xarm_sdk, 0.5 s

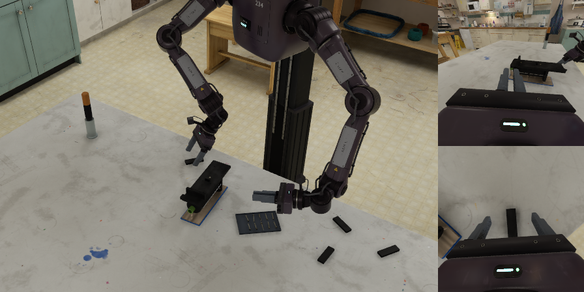R 357 -70 33, 47 -17 -87, -34 -94 0, 90. L 414 368 167, 63 -77 -10, -77 -63 -10, 10. Base. Camera 1302 1258 1332, -50 -62 -61, -78 62 1
right.set_servo_cartesian([357.4, -70.2, 33.0, -179.8, -29.9, -20.1])
right.set_gripper_position(692)
left.set_servo_cartesian([414.2, 367.5, 167.2, -133.8, -81.9, -96.9])
left.set_gripper_position(77)
base.move(0.0, 0.0, 0.0)

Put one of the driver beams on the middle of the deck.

right.set_servo_cartesian([348.3, -67.7, 32.2, -179.9, -29.9, -20.1])
right.set_gripper_position(343)
left.set_servo_cartesian([414.0, 367.4, 167.4, -133.5, -81.8, -97.2])
base.move(0.0, -0.1, 0.0)
